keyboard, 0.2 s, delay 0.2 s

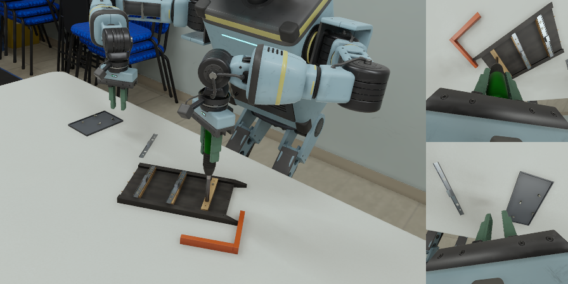R -247 613 1251, 0 100 0, -98 0 19, 22. L 35 540 883, 1 100 -1, -53 1 85, 31. Base. Camera 1461, 4 50 87, 100 -8 0

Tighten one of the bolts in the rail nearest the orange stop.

L> x31
